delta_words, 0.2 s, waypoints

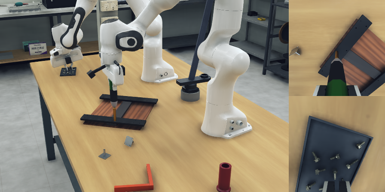R -485 757 2275, 16 98 8, 89 -17 41, 7. L -144 591 1525, 0 100 0, -38 0 93, 30. Camera 789, 0 39 92, 100 1 0

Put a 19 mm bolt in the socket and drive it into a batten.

R open 2 L right 1 down 5 tipaway 0 close 29
